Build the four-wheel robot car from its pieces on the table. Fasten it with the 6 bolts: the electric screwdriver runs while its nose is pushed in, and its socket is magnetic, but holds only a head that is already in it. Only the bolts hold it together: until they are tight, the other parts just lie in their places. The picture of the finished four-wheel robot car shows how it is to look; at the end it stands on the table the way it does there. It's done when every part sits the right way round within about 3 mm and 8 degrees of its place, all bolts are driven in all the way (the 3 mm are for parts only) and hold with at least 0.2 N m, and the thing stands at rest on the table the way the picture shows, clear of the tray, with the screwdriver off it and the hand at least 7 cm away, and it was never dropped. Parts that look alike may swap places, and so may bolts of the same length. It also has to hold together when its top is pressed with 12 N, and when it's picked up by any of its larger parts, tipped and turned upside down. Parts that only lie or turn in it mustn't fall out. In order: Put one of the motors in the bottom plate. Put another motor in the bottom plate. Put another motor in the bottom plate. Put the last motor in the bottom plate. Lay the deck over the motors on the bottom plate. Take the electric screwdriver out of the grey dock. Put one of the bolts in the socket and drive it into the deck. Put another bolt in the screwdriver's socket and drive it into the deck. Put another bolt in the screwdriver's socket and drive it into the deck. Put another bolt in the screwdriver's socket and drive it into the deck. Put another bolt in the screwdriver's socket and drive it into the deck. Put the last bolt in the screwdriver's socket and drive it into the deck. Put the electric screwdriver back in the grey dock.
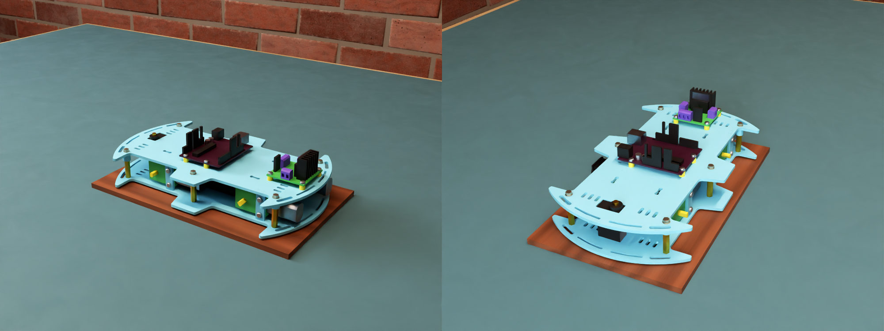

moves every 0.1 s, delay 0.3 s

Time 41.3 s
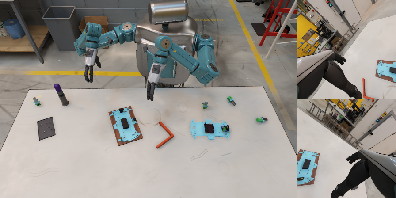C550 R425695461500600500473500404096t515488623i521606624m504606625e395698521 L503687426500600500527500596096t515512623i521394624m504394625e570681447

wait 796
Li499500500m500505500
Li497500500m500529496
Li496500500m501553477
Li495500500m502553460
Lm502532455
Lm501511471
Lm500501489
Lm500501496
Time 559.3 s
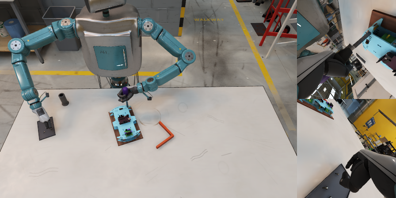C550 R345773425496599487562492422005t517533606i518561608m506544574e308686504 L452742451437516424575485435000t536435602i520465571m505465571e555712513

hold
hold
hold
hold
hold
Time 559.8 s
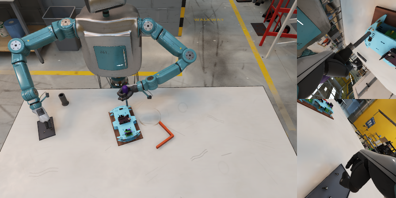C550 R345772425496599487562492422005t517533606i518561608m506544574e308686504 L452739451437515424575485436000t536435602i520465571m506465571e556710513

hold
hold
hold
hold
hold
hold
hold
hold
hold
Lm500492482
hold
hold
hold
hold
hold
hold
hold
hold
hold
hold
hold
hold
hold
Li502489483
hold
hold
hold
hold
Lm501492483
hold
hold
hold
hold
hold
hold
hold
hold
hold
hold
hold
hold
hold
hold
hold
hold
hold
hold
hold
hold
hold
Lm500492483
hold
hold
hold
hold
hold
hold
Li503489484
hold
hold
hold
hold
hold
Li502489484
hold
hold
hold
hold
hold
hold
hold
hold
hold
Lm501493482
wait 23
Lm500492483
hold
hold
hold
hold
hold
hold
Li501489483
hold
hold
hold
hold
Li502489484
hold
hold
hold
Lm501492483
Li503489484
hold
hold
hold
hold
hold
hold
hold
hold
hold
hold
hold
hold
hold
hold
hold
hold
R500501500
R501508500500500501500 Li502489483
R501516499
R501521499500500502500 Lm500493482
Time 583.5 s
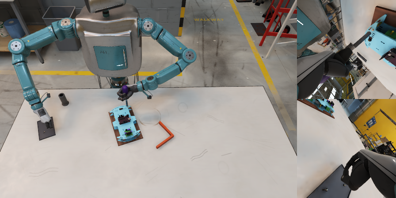C550 R346773425494599487563494422000t518541605i519553607m507545563e309687503 L452739451437515424575485435000t536435602i520465571m505465571e556710513

R516478505491492502500 L472480483501495499500
R517479506491492502500 L469478482501495499500
R516481506492493502500 L469479483501495500500
R516483506492493502500 L471480483501495499500
R517483506492493502500 L470478481500495499500
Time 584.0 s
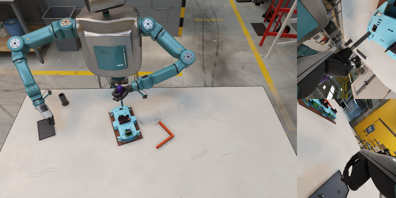C550 R351766426493597476569488429000t518541605i519553607m507545563e307685507 L444733446441515421578485439000t536435602i520465571m506465571e552704501

R518482507491492502500 L467476478500494499500
R518483507491491502500 L467477479501494499500t498491494
R519484507491491502500 L470480483501495499500
R519486507491491502500 L476484488501497499500
R519487506491491502500 L481488491500497499500i503489483
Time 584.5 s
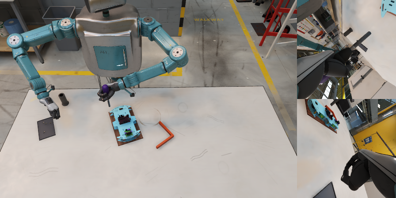C550 R359756429494592461579480442000t518541605i519553607m507545563e304684513 L427722435449515415583485447000t536435602i520465571m506465571e536680478

R519488506491491502500 L489493495
R519490506491491502500 L496497499
R518491506490492502500 L500498500501500500500
R518492506490492501500
R518493506491491501500 L500499500
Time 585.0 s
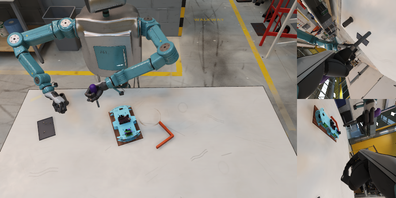C550 R369748432498584445588475459000t518541605i519553607m507545563e304685516 L416715429454516412586484452000t537435602i520465571m506465571e522669471

R518494506491491502500 Lm500492483
R519495507490491503500
R519495507490491502500
R518495506491491502500 Li502489484
R518496505491492502500
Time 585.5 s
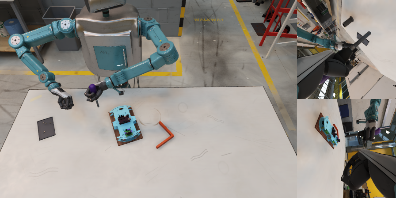C550 R379744435506573432594472478000t518541605i519553607m507545563e304688517 L416714429454516412586484452000t537435602i520465571m506465571e522669471

R519497505491492502500
R519498506491491502500
R518498506490491502500
R518499506490492502500
R518500505491492502500 Lt497491494
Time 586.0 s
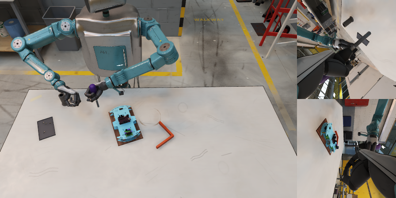C550 R388741437514562423596474496000t518541605i519553607m507545563e305694516 L416714429454516412586484452000t537435602i520465571m505465571e522669471

R518501505491491502500
R518504506491491503500
R518505506490491503500
R518506505490491502500
R517508505491492502500
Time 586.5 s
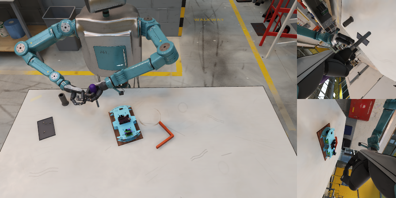C550 R398740440524549416596478515000t518541605i519553607m507545563e307700515 L416714429454516412586484452000t537435602i520465571m505465571e522669471

R517510505491492502500 Lt497491495
R517511505491491502500
R518512505491491502500
R519512504491492502500
R520512501491492503500
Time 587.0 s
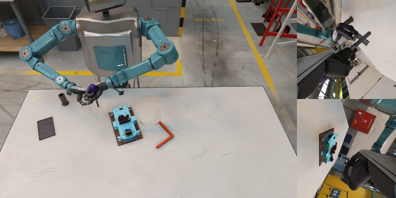C550 R409743444538533413593487535000t518541605i519553607m507545563e312709514 L416714429454516412586484452000t537435601i520465571m505465571e522669471

R521510497491492503500
R518506490494494502500
R514501485
R508499488
R503499495500500500500
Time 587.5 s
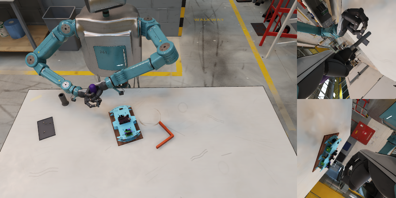C550 R420749445550520416586498551000t518541605i519553607m507545563e318717511 L416714429454516412586484452000t537435602i520465571m505465571e522669471

hold
Li502489483
hold
hold
Lt497490494
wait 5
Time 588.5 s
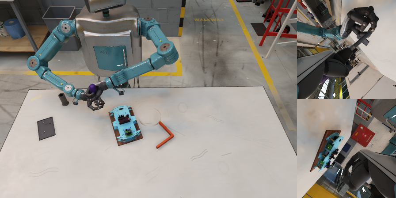C550 R424749441552519416585500553000t518541605i519553607m507545563e322718506 L416714429454516412586484452000t536435603i520465571m505465571e522669471

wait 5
R500500500500499500500 L500500500501501500500
R499500500500495501500e500499498 L498499500501505500500t497490493
R499500500500491501500 L497499501500509500500i502489484
R500500500500489502500 L497500501500511500500
R500500500500490502500 L497500502501510499500
R500500500500491501500 L497500502501509499500
R500500500500493501500 L497499502500507500500
R500500500500495501500 L499500501500505500500
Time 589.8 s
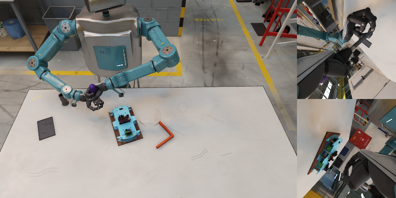C550 R424749441560520423579501561000t518541605i519553607m507545563e322717504 L414714429445516418581485443000t536435602i519465571m505466570e525676472

L500500501
R500500500500499500500
hold
Lm500491484
Rt501504498
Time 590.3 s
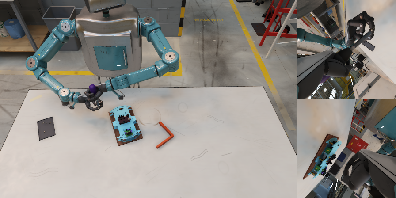C550 R424749441568521430572503570000t518541605i519553607m507545563e323715501 L413715430437516424574484435000t536435602i519465571m505466570e527684473

hold
Lm500491485
hold
hold
hold
hold
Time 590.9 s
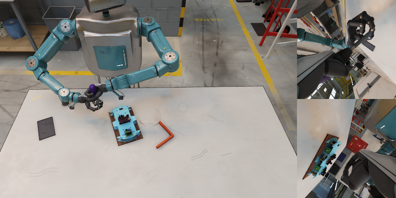C550 R424749441568521430571503570000t518541605i519553607m507545563e323715501 L413715430437516424574484435000t536435602i520465571m505466570e527685473

hold
hold
Li503489483
hold
Lt498491494
hold
hold
hold
hold
Lm500491486
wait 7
R501497499500499500500
R501493498501498500500
R501492499
R500495500
R500497500
hold
R500499500500497500500
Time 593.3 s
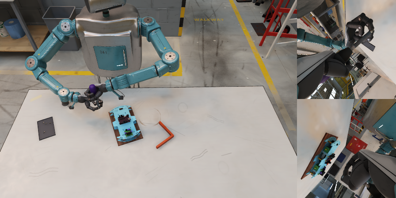C550 R425747441569521431570502571000t518541605i519553607m507545563e323714500 L413715430437516424574484435000t536435602i520465571m505465571e527684473

R499499500500495500500 Lm501491486
R500499499500495500500
R501499498500496500500i500496498
R502499499500501500500
R502499502500506500500
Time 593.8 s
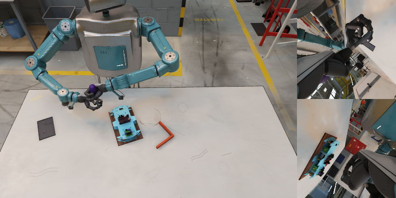C550 R425747441572521434567502574000t519541605i519553607m507545563e323713499 L413715430437516424574484435000t536435602i520465571m506465571e527684473

R500499503500509500500
R498499502500510500500 Lm500491485
R499500500
R499500499500501500500
R500500499500495500500
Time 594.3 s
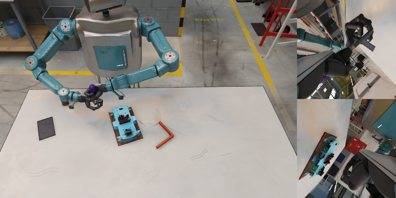C550 R425746441570521432569502572000t519541605i519553607m507545563e322713499 L413715430437516424574484435000t537435602i520465571m506465571e527684473

R500499499500491500500
R500499500
R500499500500500500500
hold
Li502489484m500491485
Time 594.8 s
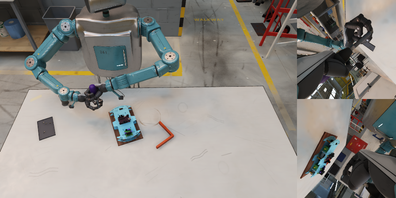C550 R425746441570521432570502572000t519541606i519553607m507545563e323713499 L413715430437516424574484435000t537435602i520465571m506465571e527685473

R500500500
R500501500
R500502500
hold
R500501500
hold
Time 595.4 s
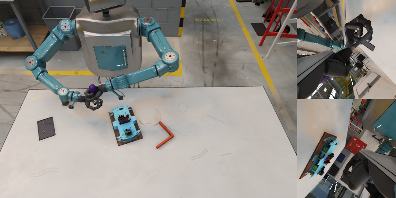C550 R425746441570521432570502572000t519541606i519553607m507545563e323713499 L413715430437516424574484435000t536435602i520465572m506465571e527685473

Lt497491495
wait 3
Li502489483
Rt499504498 Lm499491485
R500501500
R500503500
R500503501
R500504501 Lm500491485
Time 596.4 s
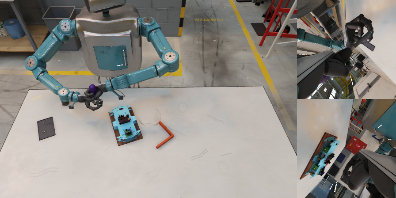C550 R425747441570521432570502572000t519541606i519553607m507545563e323714499 L413715430437516424574484435000t536435602i519465572m505465571e527685473

R500505500
R500504500 Li503489483
Lt497490493m501491485
hold
hold
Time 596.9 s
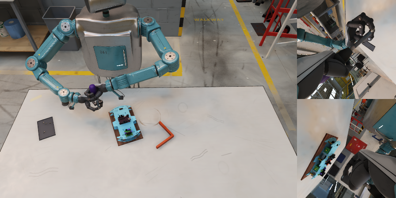C550 R425748441570521432570502572000t518541606i519553607m507545563e323715500 L413715430437516424574484435000t536435603i519465572m505465571e527685473

Lt497491494
hold
hold
hold
hold
hold
Lt498491494
hold
Lm500491485
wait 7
Lt498492495
hold
hold
hold
hold
hold
hold
R500499500499501500500i501495497
R501496501496502502500
R501494501495503503500 Lt497492495
R501494500
R500496500
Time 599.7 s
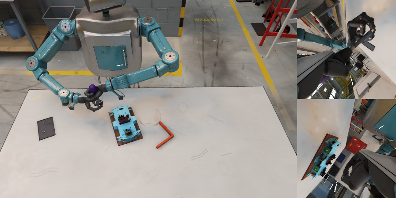C550 R425749441569521431570502571000t518541606i519553607m507545563e323715500 L413715430437516424574484435000t537435602i520465572m506465571e527685473

hold
R499499500500499500500 Lm499491485
R499499500500496500500
R499499499500494500500
R501499499500495500500
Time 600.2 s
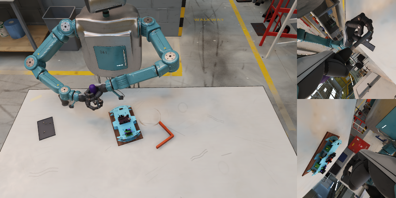C550 R425747441567520428572507569000t518541606i519553607m507545563e322713500 L413715430437516424574484435000t536435602i520465572m506465571e527685473

R502500500500499500500 Lm500491485
R502500501500504500500
R501499502500508500500
R500499501500509500500 Li502489483
R499500500500508500500
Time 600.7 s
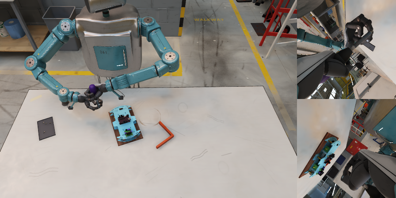C550 R425746440571520433567507574000t518541606i519553607m507545563e323713499 L413715430437516424574484435000t536435602i520465572m505465571e527684473

R499500499
R500500499500498500500 Lm501491485
R500499499500492500500
R500499500500492500500
R500499500500497500500
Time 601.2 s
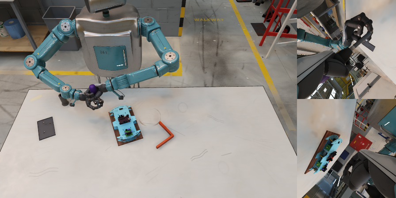C550 R425746440562520424576507565000t518541606i519553607m507545563e321713501 L413715430436516424574484435000t536435602i519465572m505465571e527684473

R500499501500501500500
hold
R500500500500501500500
R500501500
R500502500
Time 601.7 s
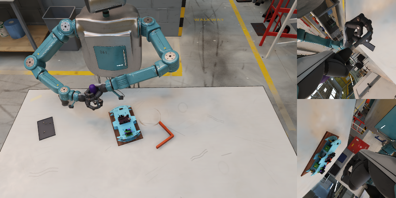C550 R425746441568520429571507570000t518541606i519553607m507545563e322713500 L413714430437516424574484435000t536435602i519465572m506465571e527684473

hold
hold
R500501500 Li503489483
Lm500491485
hold
